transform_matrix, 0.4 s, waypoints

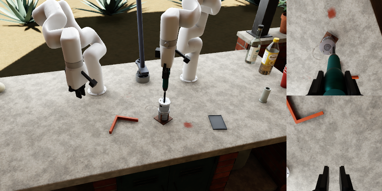R 431 -411 270, 0 0 -100, 72 -69 0, 17. L 448 9 331, 2 1 -100, 88 -48 1, 34. Camera 1367 -335 930, -77 19 -61, 24 97 0
right matrix: 0.689 0.725 -0.002 0.431 0.725 -0.689 0.000 -0.411 -0.002 -0.002 -1.000 0.270; gripper: 0.017
left matrix: 0.482 0.876 0.020 0.448 0.876 -0.482 0.005 0.009 0.014 0.015 -1.000 0.331; gripper: 0.034

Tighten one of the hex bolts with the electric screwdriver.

left matrix: 0.481 0.876 0.020 0.447 0.877 -0.481 0.006 0.010 0.015 0.015 -1.000 0.325; gripper: 0.000
